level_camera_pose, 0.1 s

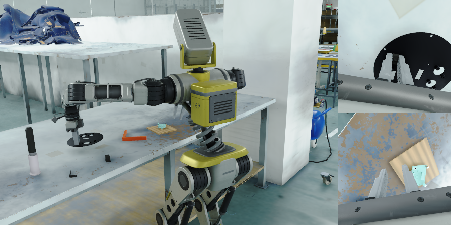R 32 569 1911, -25 96 -16, -93 -28 -23, 30. L -477 591 1604, 6 100 4, -3 -4 100, 12. Base. Camera 649, -1 27 96, 100 3 0
R508642728475596484407472477030 L381648651506600504497496600012 B500500500

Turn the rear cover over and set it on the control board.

R499639726457586472410456504030 L388644656520597513484490598000
